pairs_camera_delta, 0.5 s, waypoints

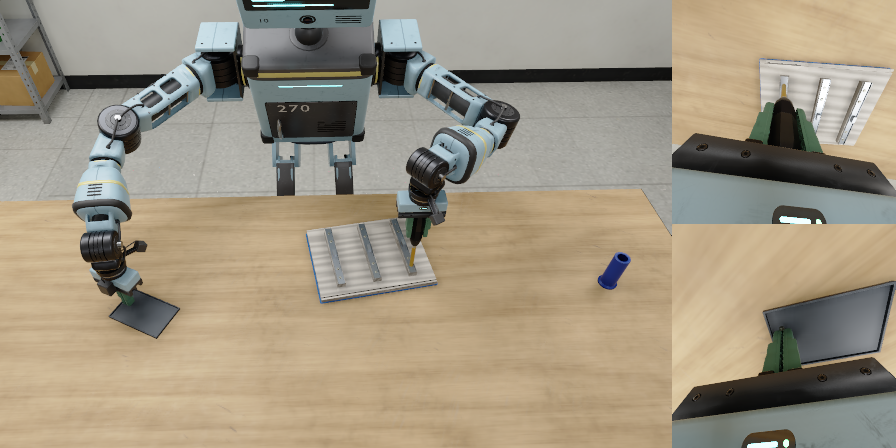R -531 193 1319, 0 69 73, 91 30 -28, 2. L 199 18 1274, 1 67 74, -100 3 -2, 29. Base. Camera 1871, 0 -68 -73

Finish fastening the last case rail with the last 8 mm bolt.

R: position x=+1 y=+2 z=+2 rotation rx=+0.2 ry=+0.1 rz=+0.0 grip=-1 | L: position x=+2 y=+2 z=+1 rotation rx=+0.1 ry=-0.1 rz=+0.1 grip=-29 | base forward=+0 left=+0 turn_left=+0.0
